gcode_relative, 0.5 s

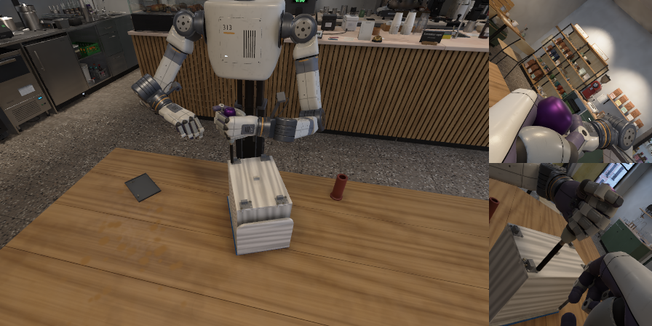R 471 -82 270, 12 32 -94, 33 88 34, 4, tips 17 33 106, 18 61 108, 6 44 74, -10 40 66, -21 39 60. L 450 -10 371, -44 -89 9, -90 43 -9, 0, tips 37 -65 102, 20 -35 71, 6 -34 70, -9 -32 64, -22 -31 61. Base. Camera 1103 223 712, -77 -16 -62, -21 98 0

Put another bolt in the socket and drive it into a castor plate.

T1 G91 G1 X0.0 Y0.0 Z0.0 A0.0 B0.0 C0.0 S4.1
T2 G91 G1 X-0.4 Y-0.9 Z-1.7
T2 M100 (thumb) 0.6 -0.3 -1.1
T2 M100 (little) -0.9 0.9 -0.8
